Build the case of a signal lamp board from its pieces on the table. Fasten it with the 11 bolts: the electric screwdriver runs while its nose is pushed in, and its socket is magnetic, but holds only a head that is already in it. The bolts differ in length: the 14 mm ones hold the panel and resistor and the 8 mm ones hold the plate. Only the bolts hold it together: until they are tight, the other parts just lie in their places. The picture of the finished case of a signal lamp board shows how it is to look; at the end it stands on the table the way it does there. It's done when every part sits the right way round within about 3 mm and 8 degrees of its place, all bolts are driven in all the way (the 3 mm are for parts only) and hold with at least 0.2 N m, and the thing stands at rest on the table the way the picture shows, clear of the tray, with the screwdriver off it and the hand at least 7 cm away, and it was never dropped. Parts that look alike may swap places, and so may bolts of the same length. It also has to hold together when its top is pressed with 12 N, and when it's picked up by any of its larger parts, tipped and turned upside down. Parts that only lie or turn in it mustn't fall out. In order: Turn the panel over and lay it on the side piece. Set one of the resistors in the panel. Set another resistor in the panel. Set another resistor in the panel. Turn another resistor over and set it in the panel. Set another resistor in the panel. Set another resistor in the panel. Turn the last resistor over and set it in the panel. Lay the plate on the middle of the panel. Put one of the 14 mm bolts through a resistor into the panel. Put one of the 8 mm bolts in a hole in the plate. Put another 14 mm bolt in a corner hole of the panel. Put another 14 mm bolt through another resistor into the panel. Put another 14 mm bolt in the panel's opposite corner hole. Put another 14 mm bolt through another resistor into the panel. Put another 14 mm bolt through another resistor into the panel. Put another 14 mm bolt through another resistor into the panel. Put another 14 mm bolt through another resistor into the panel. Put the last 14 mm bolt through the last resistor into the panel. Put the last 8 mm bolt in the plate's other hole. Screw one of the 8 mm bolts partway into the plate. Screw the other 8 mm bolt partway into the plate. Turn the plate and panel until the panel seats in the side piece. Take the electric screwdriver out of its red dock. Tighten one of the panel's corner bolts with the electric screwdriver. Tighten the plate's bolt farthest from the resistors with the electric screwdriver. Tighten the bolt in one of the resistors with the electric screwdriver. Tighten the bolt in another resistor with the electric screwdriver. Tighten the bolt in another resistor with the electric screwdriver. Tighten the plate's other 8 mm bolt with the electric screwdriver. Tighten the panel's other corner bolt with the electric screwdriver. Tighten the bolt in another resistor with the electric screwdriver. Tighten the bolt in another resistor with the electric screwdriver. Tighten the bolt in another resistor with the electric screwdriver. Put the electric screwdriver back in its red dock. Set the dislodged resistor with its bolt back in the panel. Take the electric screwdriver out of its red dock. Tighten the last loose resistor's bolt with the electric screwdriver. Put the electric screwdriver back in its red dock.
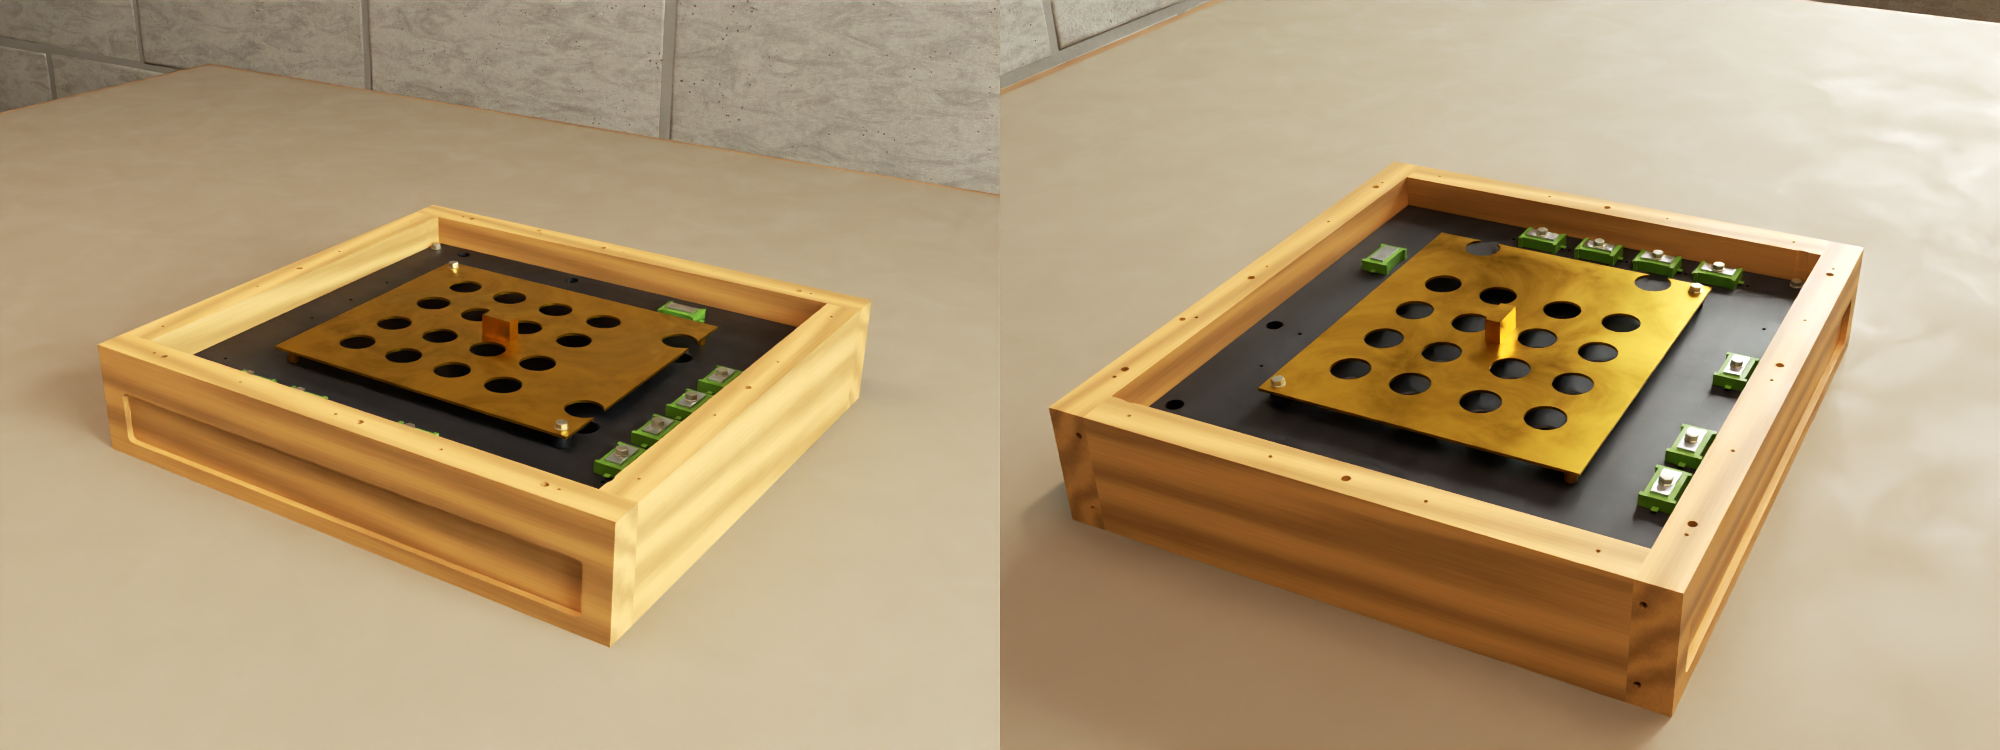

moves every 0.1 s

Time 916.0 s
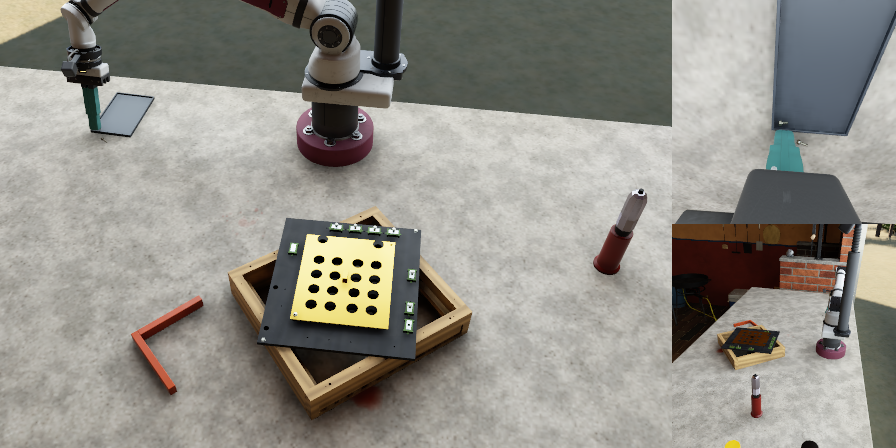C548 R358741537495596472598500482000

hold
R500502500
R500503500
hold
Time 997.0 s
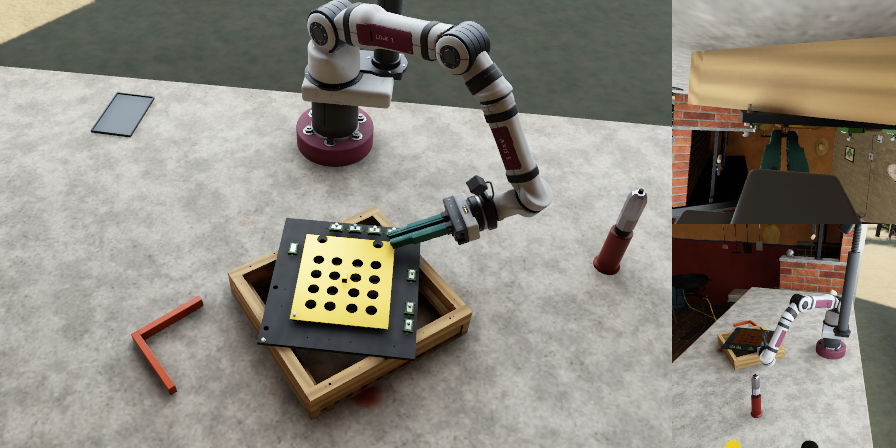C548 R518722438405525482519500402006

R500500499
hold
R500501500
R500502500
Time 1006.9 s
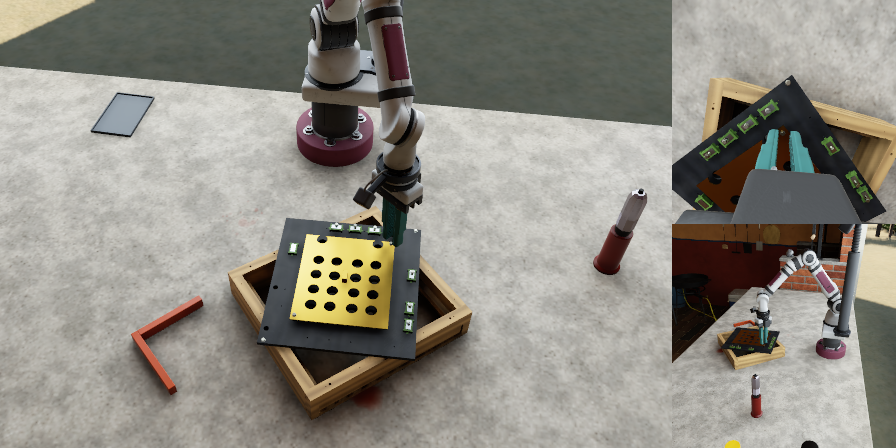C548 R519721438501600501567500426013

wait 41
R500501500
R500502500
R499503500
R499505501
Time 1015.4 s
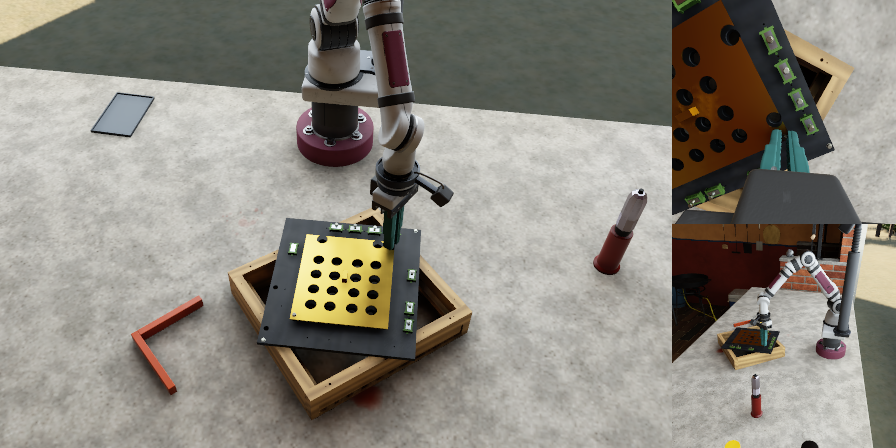C548 R519724438500600500568500573006

R499502500500552500514
R499501500500536500506
R499500500500515500500
hold
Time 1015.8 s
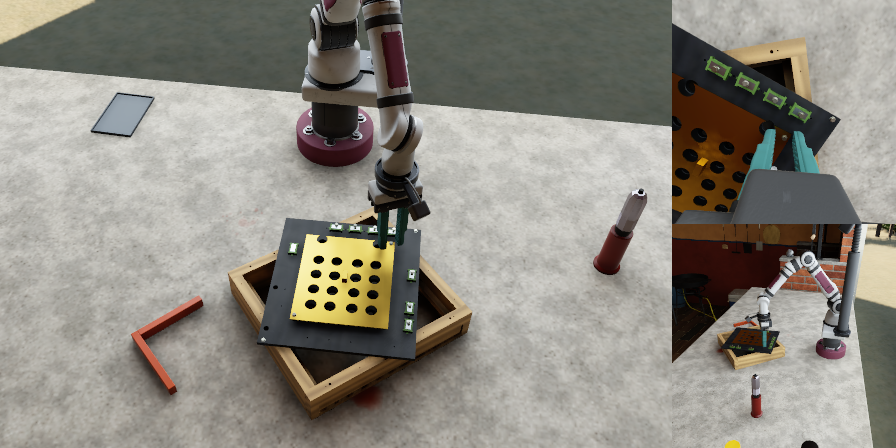C548 R519725438500600500595499530019

hold
hold
hold
hold
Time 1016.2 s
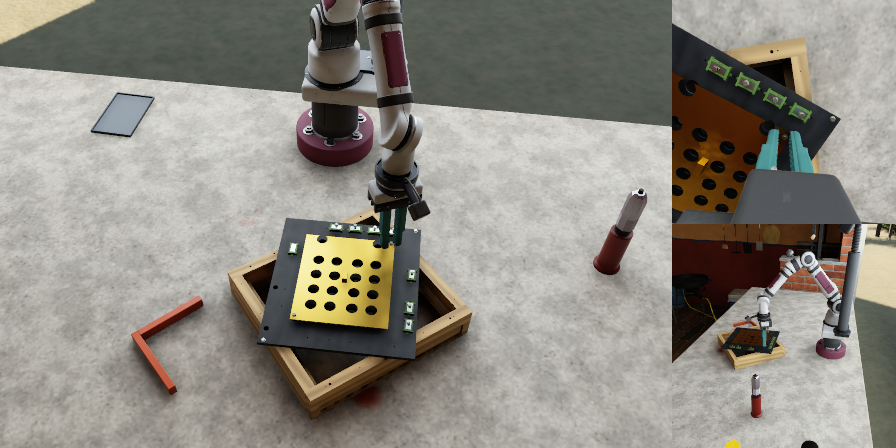C548 R519724438500600500595500530012

hold
hold
hold
hold
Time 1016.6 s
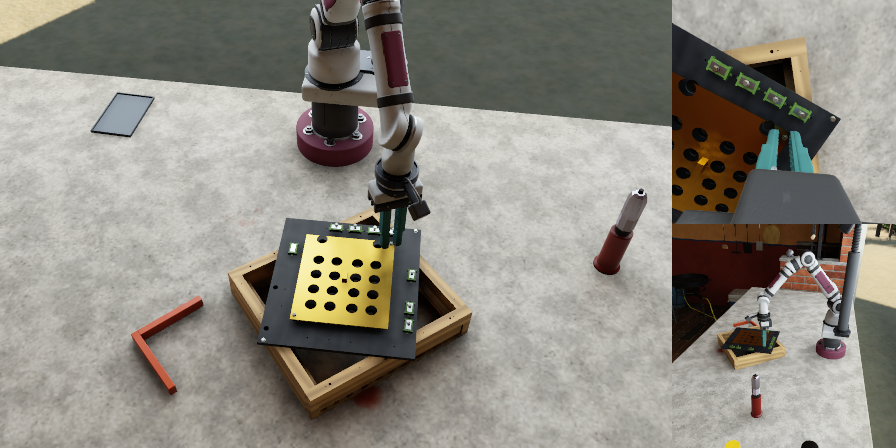C548 R519724438500600500595500530012

hold
hold
hold
hold
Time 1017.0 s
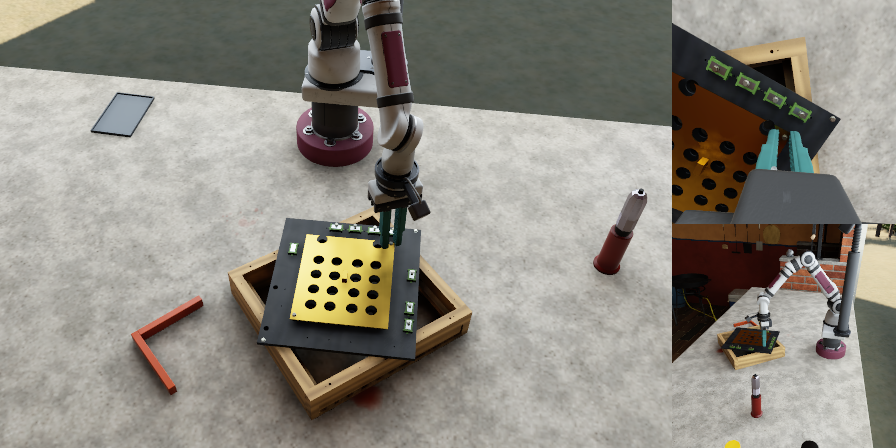C548 R519724438500600500595500530012

hold
hold
hold
hold
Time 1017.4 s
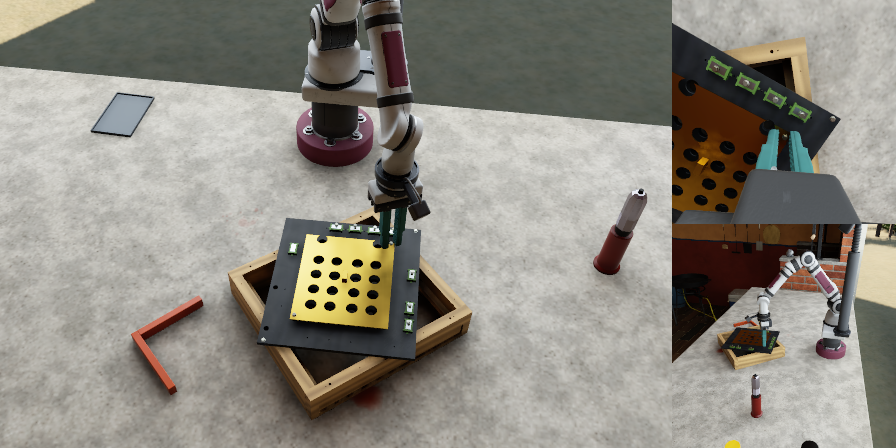C548 R519724438500600500595500530012

hold
hold
hold
hold
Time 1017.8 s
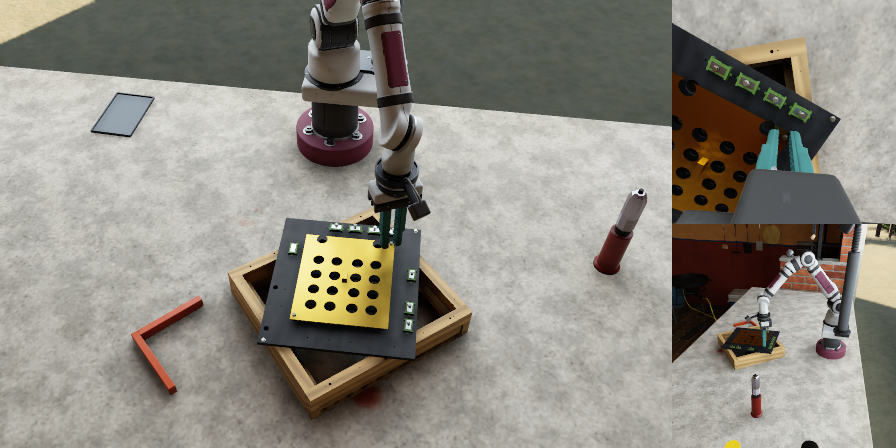C548 R519724438500600500595500530012

hold
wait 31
R500500500500498500500
R500500500500481500500
R500500500500462500500
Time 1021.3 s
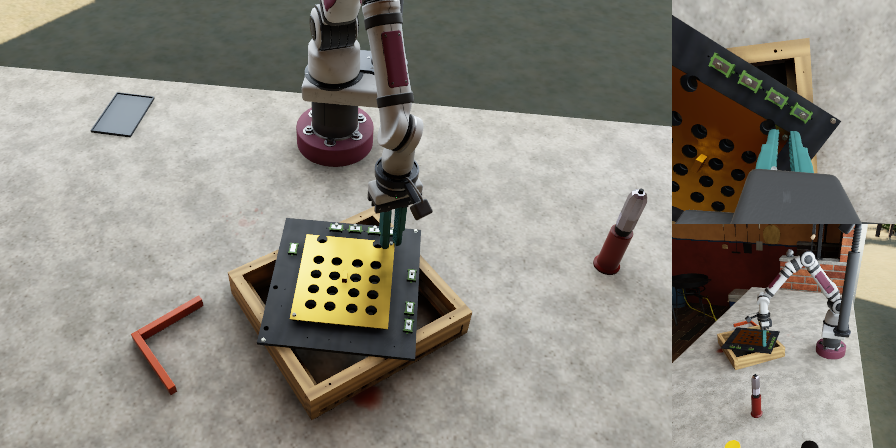C548 R519724438500600500591500541012

R500500500500451500500
R501500500500449500500
R501500500500449500500
R500500500500449500500
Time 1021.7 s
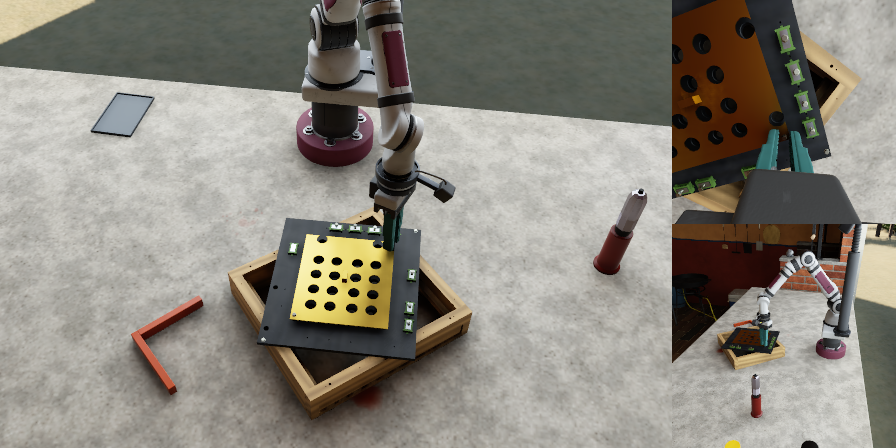C548 R519724438501600500549500587012

R500500500500449500500
R500500500500449500500
R500500500500449500500
R500500500500449500500
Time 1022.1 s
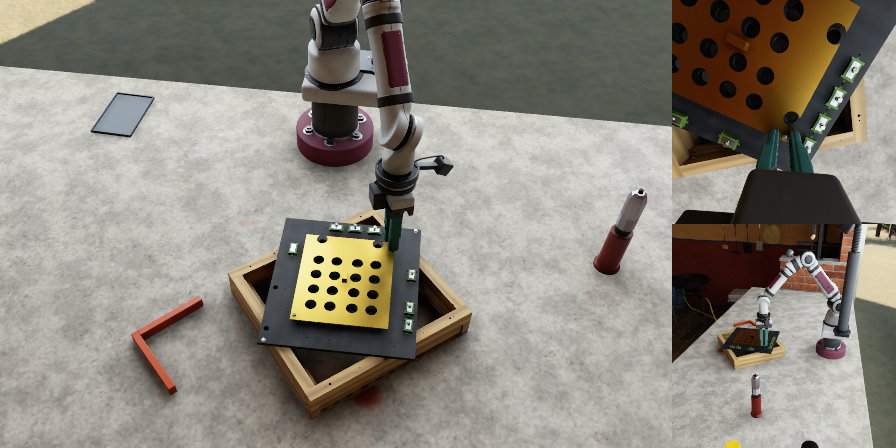C548 R519724438501600500467501594012

R500500500500449500500
R500500500500449500500
R500500499500449500500
R500500499500449500500
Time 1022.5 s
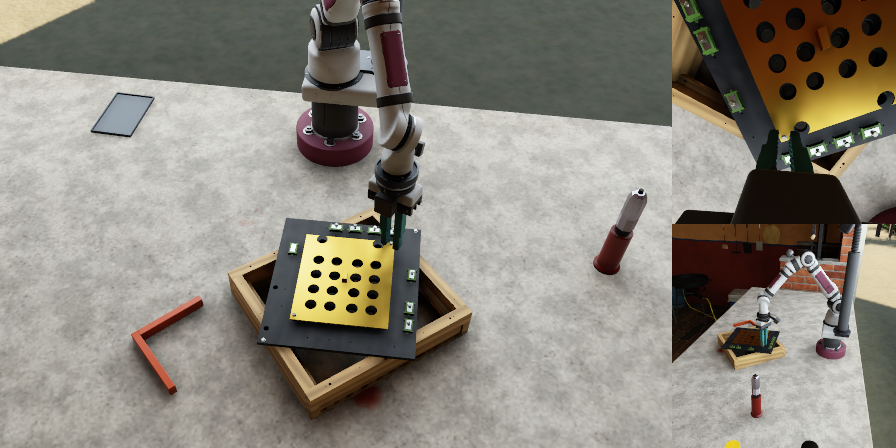C548 R519724438502600500411501546012

R500500500500449500500
R500500500499449500500
R500500500499449500500
R500500501500449501500
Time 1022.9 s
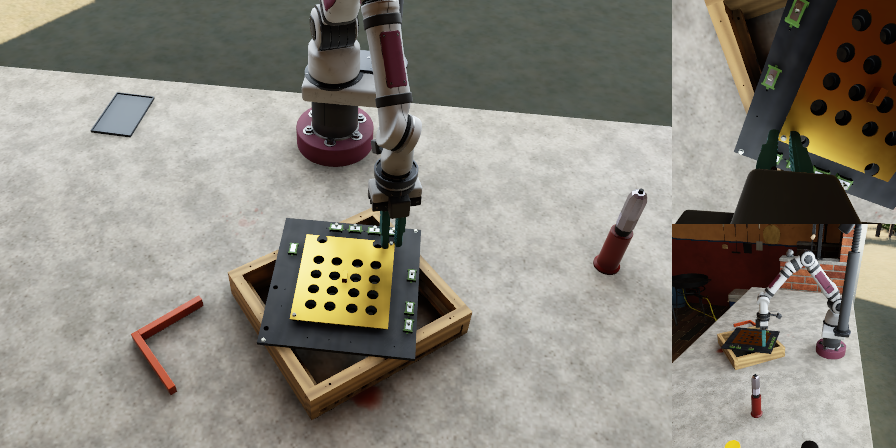C548 R519724438502600500402502481012

R500500501500449501500
R500500500500449500500
R500500500500449500500
R500500500500449500500
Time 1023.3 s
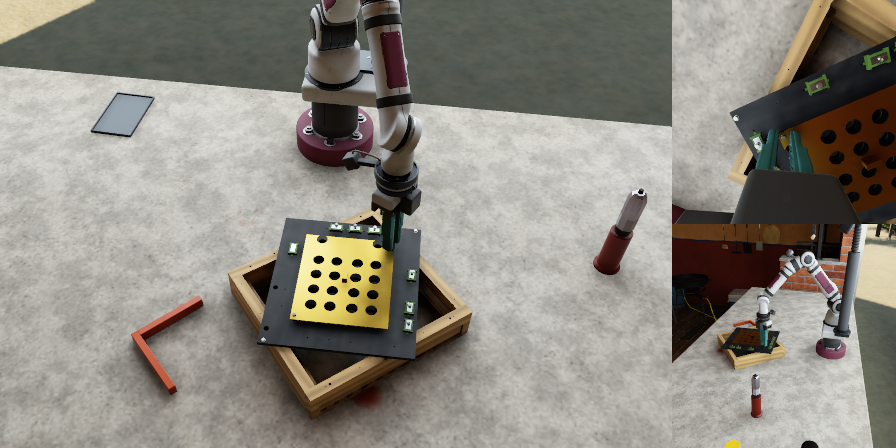C548 R519724438501600501449502414012

R500500500499449500500
R499500500499449500500
R499499500500449500500
R500499500500449500500
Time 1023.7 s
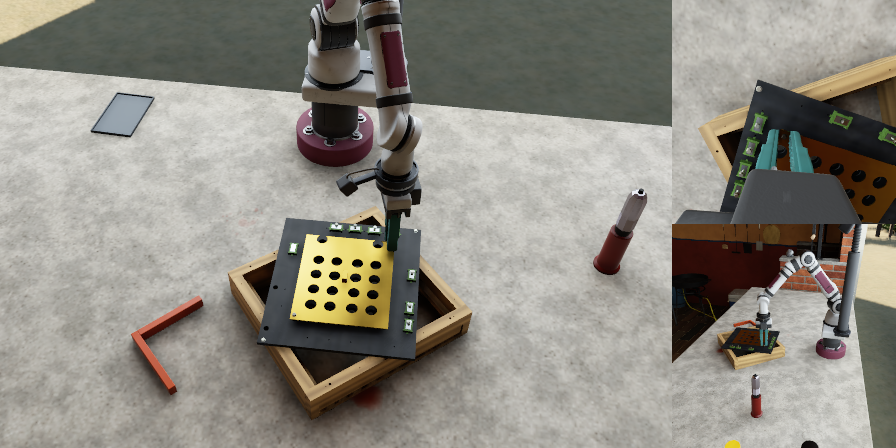C548 R519724438501600501522501402012

R500500500499449500500
R500500500499449500500
R500500500500449500500
R500500500500451500500
